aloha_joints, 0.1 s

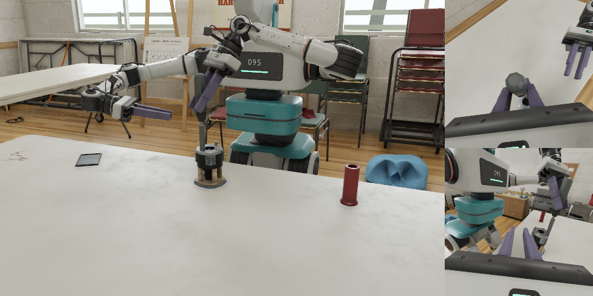R joints 68 64 -75 81 -20 95 -97, 389 -211 187, -37 91 -19, 93 38 0, 23. L joints 99 20 -74 106 77 -83 49, 483 -48 253, 46 -36 -81, -61 -79 0, 33. Torso joints 261. Base. Camera 1467 507 515, -85 -41 -33, -43 90 -1
[1.729, 0.355, -1.292, 1.858, 1.344, -1.445, 0.859, 0.26, 1.181, 1.115, -1.305, 1.415, -0.350, 1.652, -1.696, 0.18, 0.261, 0.000, 0.000, 0.000]

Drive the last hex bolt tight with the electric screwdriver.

[1.748, 0.348, -1.276, 1.841, 1.367, -1.462, 0.849, 0.00, 1.181, 1.118, -1.304, 1.419, -0.350, 1.651, -1.696, 0.18, 0.261, 0.000, 0.000, 0.000]
